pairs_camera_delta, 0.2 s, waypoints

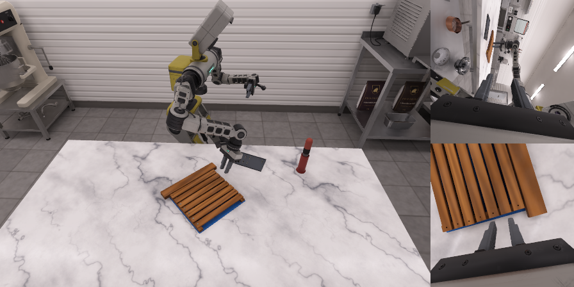R 46 125 1277, -30 86 42, -56 -52 64, 26. L 211 -326 1671, -32 62 -72, -1 -76 -65, 40. Base. Camera 987, -1 -76 -65

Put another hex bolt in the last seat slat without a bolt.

R: position x=+37 y=-18 z=+22 rotation rx=-5.9 ry=-11.0 rz=-0.5 | L: position x=+0 y=+1 z=+1 | base forward=+0 left=+0 turn_left=+0.0
